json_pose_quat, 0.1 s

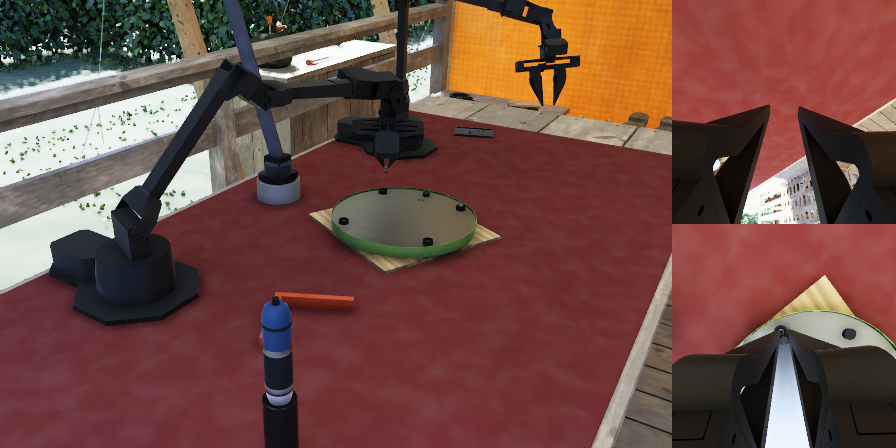R 231 93 101, -16 30 -94, 87 48 0, 8. L 445 529 179, 24 -21 -95, 85 51 11, 26. Camera 879 -1085 589, -50 75 -43, 83 55 0
{"right": {"position": [0.231, 0.093, 0.101], "rotation": [0.150, -0.500, -0.848, -0.090], "gripper": 0.008}, "left": {"position": [0.445, 0.529, 0.179], "rotation": [0.159, 0.493, 0.855, -0.030], "gripper": 0.026}}

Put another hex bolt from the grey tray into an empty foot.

{"right": {"position": [0.227, 0.094, 0.091], "rotation": [0.151, -0.498, -0.850, -0.089], "gripper": 0.003}, "left": {"position": [0.433, 0.553, 0.172], "rotation": [0.148, 0.435, 0.887, -0.029]}}
